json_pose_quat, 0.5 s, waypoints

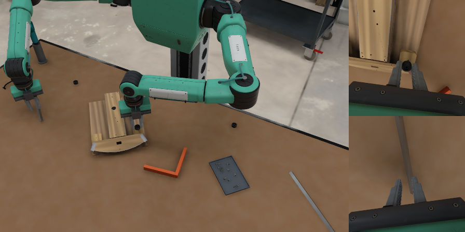R 636 -363 45, 0 0 -100, -80 60 0, 22. L 548 101 87, 0 0 -100, -65 76 0, 21. Base. Camera 1224 630 1034, -60 -33 -73, -47 88 0
{"right": {"position": [0.636, -0.363, 0.045], "rotation": [0.002, 0.449, -0.893, -0.002], "gripper": 0.022}, "left": {"position": [0.548, 0.101, 0.087], "rotation": [0.001, -0.349, 0.937, -0.002], "gripper": 0.021}, "base": [0.000, 0.000, 0.000]}

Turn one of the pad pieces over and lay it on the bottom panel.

{"left": {"position": [0.544, 0.101, 0.078], "gripper": 0.016}}
